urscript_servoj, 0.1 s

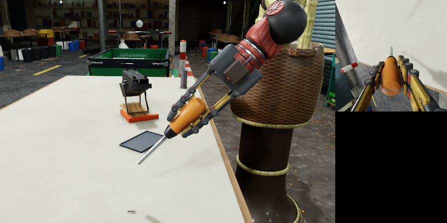R joints -73 53 22 56 -60 47 32, 440 743 199, 69 8 -72, -72 14 -67, 34. Torso joints 320. Base. Camera 454 1289 400, 3 -95 -31, -100 -3 1
servoj([-1.2762, 0.9185, 0.3864, 0.9822, -1.0507, 0.8173, 0.5641])
rq_move(189)
set_torso([0.320])
set_base([0.000, 0.000, 0.0000])

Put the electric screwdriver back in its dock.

servoj([-1.2550, 0.7861, 0.4470, 1.1098, -1.0302, 0.8123, 0.6273])
rq_move(220)
set_base([0.000, 0.000, -0.0004])
